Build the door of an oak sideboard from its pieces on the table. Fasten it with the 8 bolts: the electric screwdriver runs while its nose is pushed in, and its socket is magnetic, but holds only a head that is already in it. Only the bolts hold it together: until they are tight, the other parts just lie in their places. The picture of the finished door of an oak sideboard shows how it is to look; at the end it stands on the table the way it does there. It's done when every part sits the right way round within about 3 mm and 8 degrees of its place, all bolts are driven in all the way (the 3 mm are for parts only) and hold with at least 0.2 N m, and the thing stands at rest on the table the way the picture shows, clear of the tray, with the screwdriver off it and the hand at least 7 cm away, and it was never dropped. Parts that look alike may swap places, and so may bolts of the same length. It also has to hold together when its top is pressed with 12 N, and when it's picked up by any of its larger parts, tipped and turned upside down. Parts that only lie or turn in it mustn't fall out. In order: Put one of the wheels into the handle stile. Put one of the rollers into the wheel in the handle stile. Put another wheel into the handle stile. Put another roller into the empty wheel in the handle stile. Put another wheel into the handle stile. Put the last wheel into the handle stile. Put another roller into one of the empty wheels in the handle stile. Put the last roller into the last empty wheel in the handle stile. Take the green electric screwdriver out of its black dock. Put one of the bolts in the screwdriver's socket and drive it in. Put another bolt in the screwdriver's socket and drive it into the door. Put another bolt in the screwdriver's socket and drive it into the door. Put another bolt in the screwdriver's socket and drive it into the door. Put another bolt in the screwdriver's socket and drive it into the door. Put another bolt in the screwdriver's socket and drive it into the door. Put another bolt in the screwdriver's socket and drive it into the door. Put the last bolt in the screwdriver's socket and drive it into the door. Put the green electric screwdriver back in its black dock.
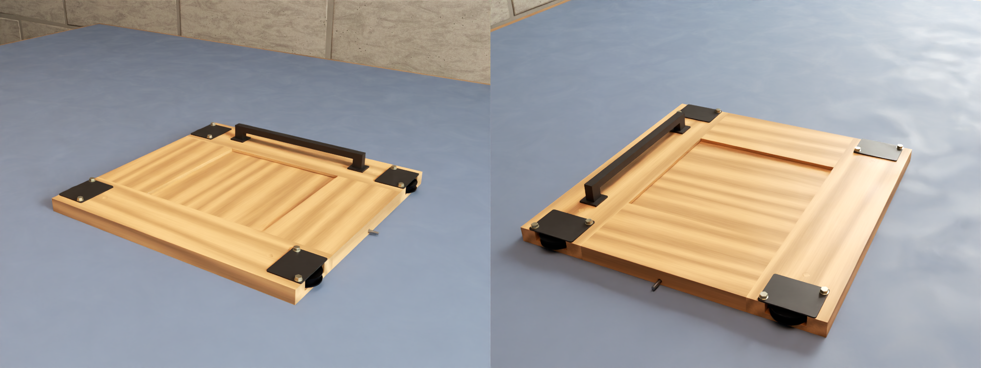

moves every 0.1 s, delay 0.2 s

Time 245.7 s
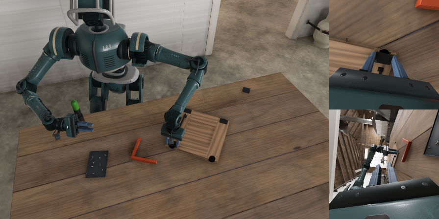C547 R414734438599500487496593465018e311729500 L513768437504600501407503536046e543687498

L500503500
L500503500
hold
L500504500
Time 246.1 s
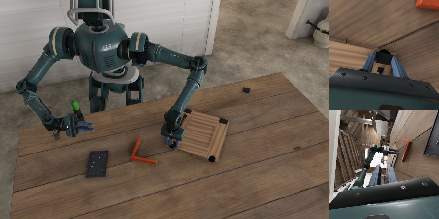C547 R414734438599500487496593465018e311729500 L513769437504600501407503536046e543687498

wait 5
L499504500
L498504499
L497504499
hold
hold
hold
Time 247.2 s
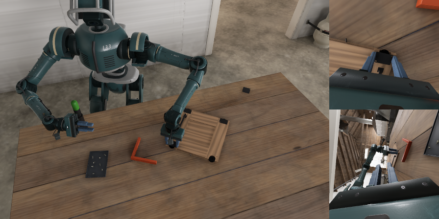C547 R414734438599500487496593465018e311729500 L513769437505600501407504536046e543688497

hold
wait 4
L498502500500500500514
L498502500500500500510
hold
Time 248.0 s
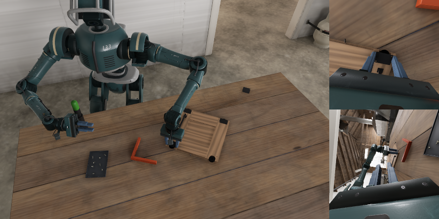C547 R414734438599500487496593465018e311729500 L512769437504600501407503536046e543688497

hold
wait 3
L500499500
L500494500
L500485500
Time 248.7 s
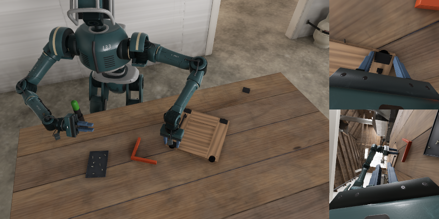C547 R414734438599500487496593465018e310729500 L512769437504600501407503537056e543688497

L502478500
L502479499
L500485499
L500492500
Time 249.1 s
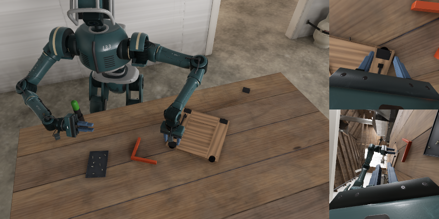C547 R414734438599500487496593465018e310729500 L513762437504600501407503536056e544687499

hold
hold
hold
hold
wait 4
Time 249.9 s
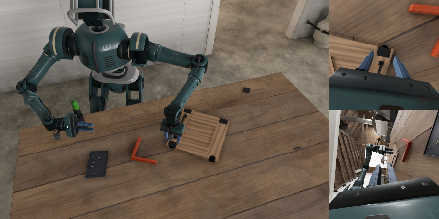C547 R414734438599500487496593465018e311729500 L513759437504600501407503536056e544686500

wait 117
R497497500500500502500
R492495501500500504500
R485493503501500508500
R478491506502500512500
R470490508502500515500
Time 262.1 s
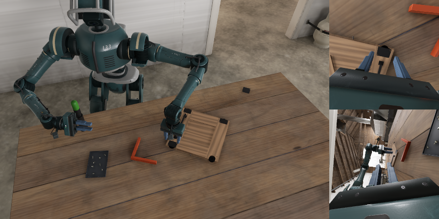C547 R411733438599504487492593465018e309726500 L513759437504600501407503536056e544686500

R465492510502500517500
R461496511502500518500
R459500512503500519500
R459502511503499519500
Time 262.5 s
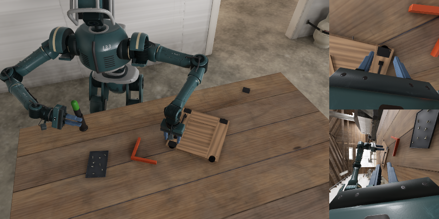C547 R398728442595528487470590468018e297710502 L513759437504600501407503536056e544686500

R460503510502499519500
R461504510502500518500
R461506509503500518500
R461506509503499519500
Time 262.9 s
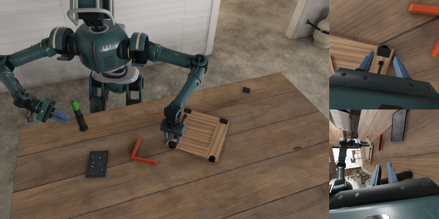C547 R380729446583554489445578470018e289697510 L513759437504600501407503536056e544686500

R459506510503499519500
R460506511502500519500
R461507512502500519500
R462509512503500519500
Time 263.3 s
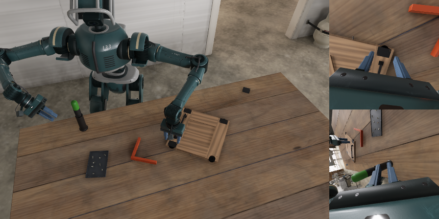C547 R363732451565575491426561473018e285690516 L513759437504600501407503536056e544686500

R462510510503500519500
R462511510503499518500
R462512511503499518500
R463515511502500519500
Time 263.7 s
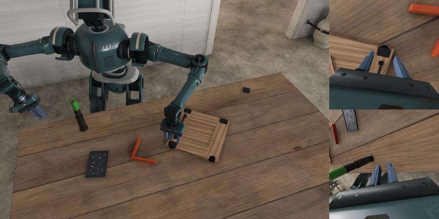C547 R346736455541591494411539475018e284687521 L513759437504600501407503536056e544686500

R465517510502500519500
R469517508502500517500
R476516507502500514500
R485513505502500510500
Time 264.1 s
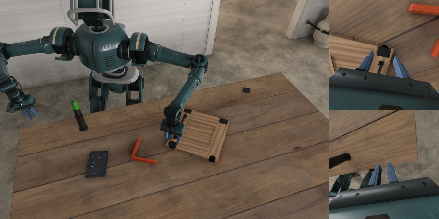C547 R330743460515599498404514476018e283687524 L513759437504600501407503536056e544686500

R491510502501500507500
R496506501
hold
hold
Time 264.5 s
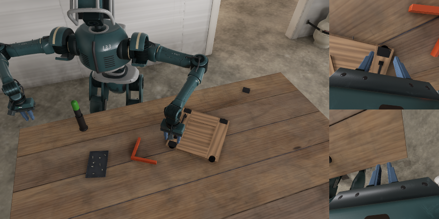C547 R324749462501600500403501476018e283688524 L513759437504600501407503536056e544686500

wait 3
B499505506
B498512514
B497517519
B497516517
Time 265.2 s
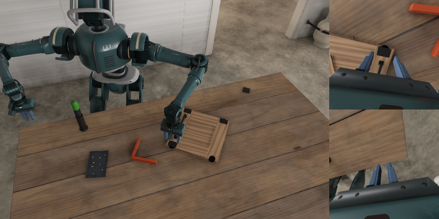C547 R325749461501600500403501475018e284688524 L514759437504600501407503536056e545686500

B498509509
hold
hold
hold
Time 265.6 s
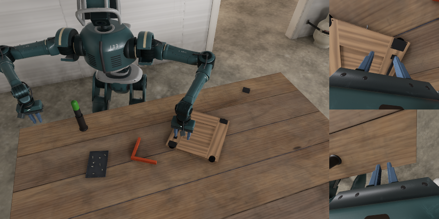C547 R336749458501600500404500471018e291688518 L526759442504600501405503531056e553686507

hold
hold
hold
hold
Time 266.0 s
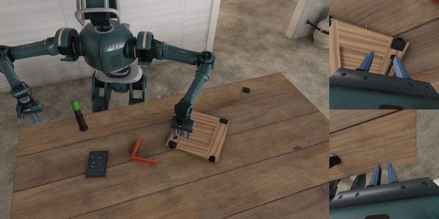C547 R335749458501600500404501471018e291688518 L525759442504600502405503532056e553686507

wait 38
L500500500500500500505
L502498499500498500500
L505495497501496499500
L510491495502493499500
L515487493503490498500
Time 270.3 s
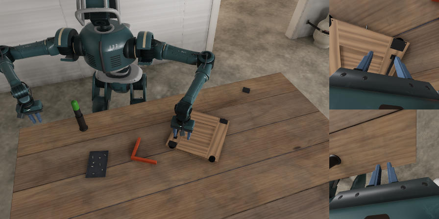C547 R335749458501600500404501471018e291688518 L525759442504600502405503531061e553686507

L521483493504486497500
L524480493505484497500
L527481496505483496503
L530483499505483495500
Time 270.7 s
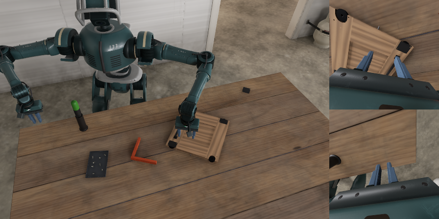C547 R335749458501600500404501471018e291688518 L531753439506600507401505516061e552685505

L531484502504483495497
L531485505504483495500
L532487507505484494500
L533488508504484494500
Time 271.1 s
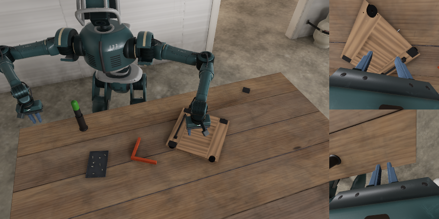C547 R335749458501600500404501471018e291688518 L544745439509598516401511490063e552684503

L532489509504483494500
L532490511504483493500
L531491513504484493500
L530493516503484493500
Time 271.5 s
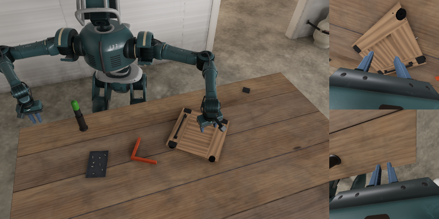C547 R335749458501600500404501471018e291688518 L558739443512596525408520466058e552683503

L531495517503484492500
L531497516503484491500
L530498516503484491500
L529498517503484492500
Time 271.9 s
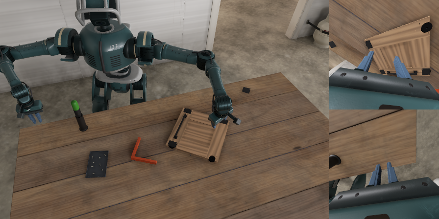C547 R335749458501600499404501471018e291688518 L571736449515593533422532446058e552683505

L528498518503485491500
L527499520503485490500
L528501521503485490500
L529502522502485490500
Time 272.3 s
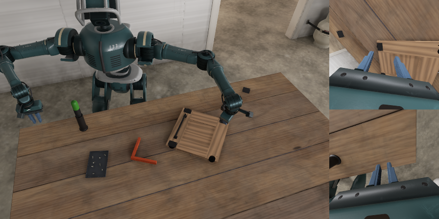C547 R335749458501600500404501471018e291688518 L584735456518589541442544431058e552683505

L528502523502485490500
L526502523502485490500
L526502523502486489500
L526501525502486489500
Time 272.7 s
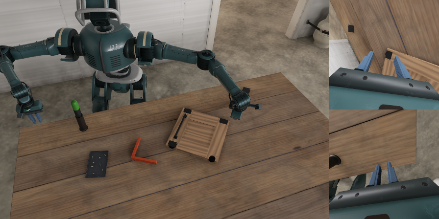C547 R335749458501600500404501471018e291688518 L596736466520585549467553422058e553684507

L526502526502486488500
L526504525502487488500
L524506526501487488500
L522507526501487488500
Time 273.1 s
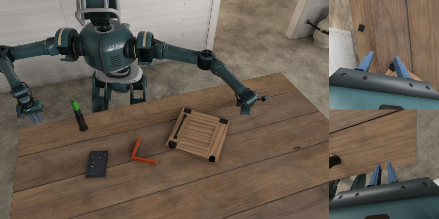C547 R335749458501600500404501471018e291688518 L607737477522580556495559419058e553685508

L522507527501487487500
L522506527501487487500
L521506528501487487500
L520508528501488487500
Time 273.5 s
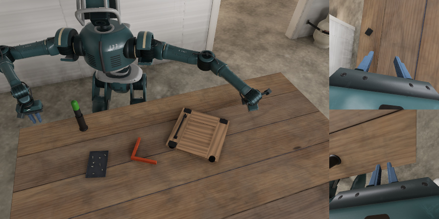C547 R335749458501600500404501471018e291688518 L618741490525573563525558423058e553687509

L518510528501489486500
L517511528500489486500
L515513528500488486500
L513514527500489486500
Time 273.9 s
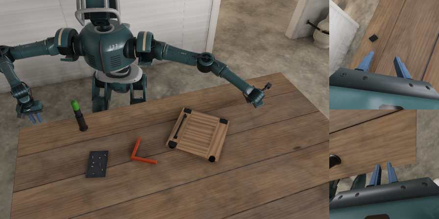C547 R335749458501600500404501471018e291688518 L626744501526568569548553430058e553689508

L511515527500489486500
L508514529500489485500
L505516528500490485500
L502517529500490485500
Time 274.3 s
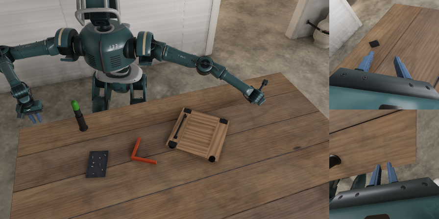C547 R335749458501600499404501471018e291688518 L632751513528562574570540440058e552695507

L498519527500491485500
L495520526500491485500
L492519523499491486500
L491516520499493488500
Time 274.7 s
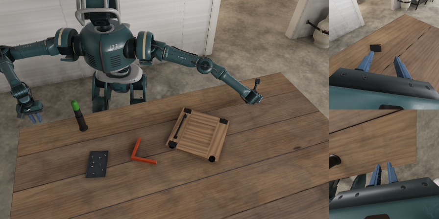C547 R335749458501600500404501471018e291688518 L634759526530554578585522452058e554697513

L491511514500495491500
L493507509500496494500
L496504504
hold
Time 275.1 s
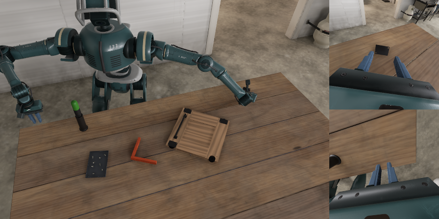C547 R335749458501600499404501471018e291688518 L630766534531549581592505461058e555696517

hold
hold
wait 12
L501501502
L502502504
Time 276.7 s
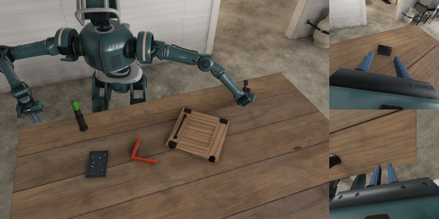C547 R335749458501600500404501471018e291688518 L629767535531548582593503463058e555696518

L504504508
L506506513
L506507514
L505507512
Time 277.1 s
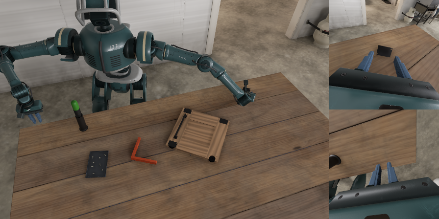C547 R335749458501600500404501471018e291688518 L630768537531549582593503463058e555697518

L503506508
L502504505
hold
hold
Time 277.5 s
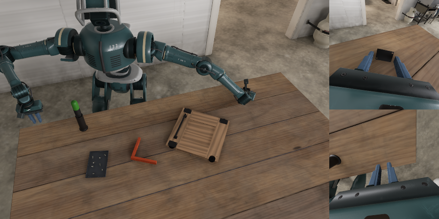C547 R335749458501600500404501471018e291688518 L632771543531548582593503463058e554701517

hold
L500500500500500500476
hold
hold
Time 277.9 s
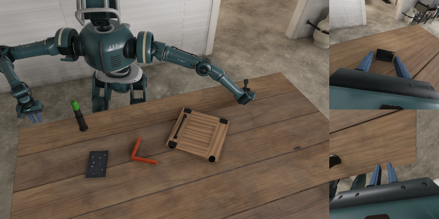C547 R335749458501600500404501471018e291688518 L632771543531549582593503463058e554702517

hold
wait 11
L500499500
L500497500
L500494500
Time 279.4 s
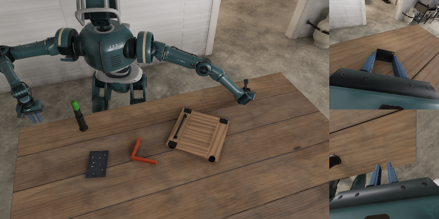C547 R335749458501600500404501471018e291688518 L632771543531548582593503463046e554702517

L498488497499500500500
L496482493497500501500
L492477486496500502500
L488477479494500502500
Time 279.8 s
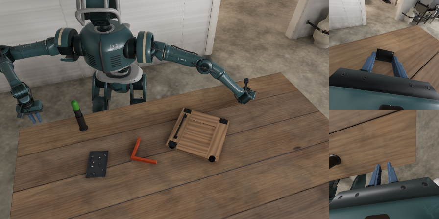C547 R335749458501600500404501471018e291688518 L632768542531549582593503463046e555698519

L484477473493500503500
L482479469492499503500
L479482464492499503500
L477484460492500504500
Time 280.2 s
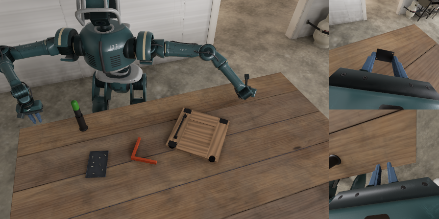C547 R335749458501600500404501471018e291688518 L626757531529558576593503462046e557683529

L477489459492500504500
L477494458492499504500
L477496457492499504500
L477496457491500504500
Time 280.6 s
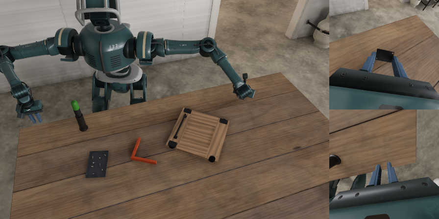C547 R335749458501600500404501471018e291688518 L616751514526569568593502462046e557682530

L477495459491500503500
L478496461492500503500
L478497460492500504500
L477498458491500504500
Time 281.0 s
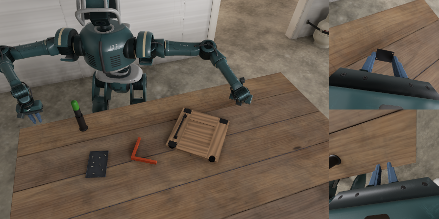C547 R335749458501600500404501471018e291688518 L606748495522579558593502462046e557684526

L477498457491499504500
L477499456492500504500
L477499456491500503500
L478499458491500503500
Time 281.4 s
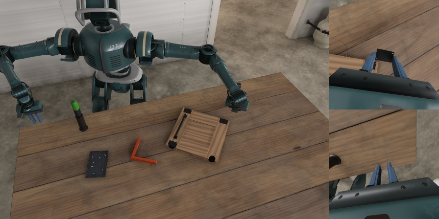C547 R335749458501600500404501471018e291688518 L596747476516587547593503463046e556687518

L478501458491500504500e494504478
L477503458492500504500
L476503458491500503500
L474504459491500503500
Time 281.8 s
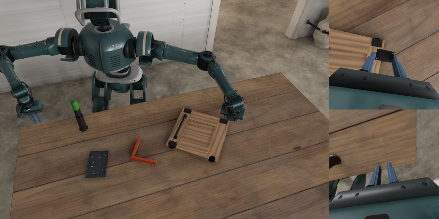C547 R335749458501600500404501471018e291687518 L587747459512592537593503462046e554689511

L475504457491500504500
L477505454491499504500
L476508453491499504500e485503471
L475511456491500503500
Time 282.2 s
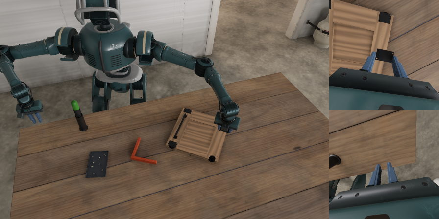C547 R335749458501600500404501471018e291687518 L576748440507597524592503462046e550692500

L477515459491500503500
L480520463491500503500
L484521469492500503500
L486518476493500503500
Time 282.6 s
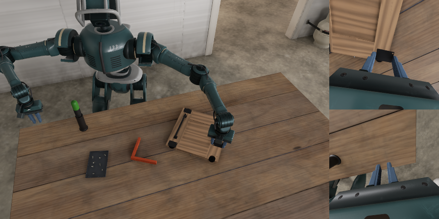C547 R335749458501600499404501471018e291688518 L565753420501599511593503462046e543694488

L491514484495500502500
L496510492497500501500
L498505496
hold
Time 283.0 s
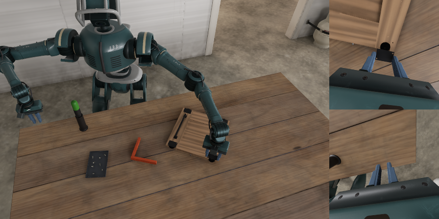C547 R335749458501600500404501471018e291688518 L559761409497600502593503462046e537698481

hold
hold
hold
hold
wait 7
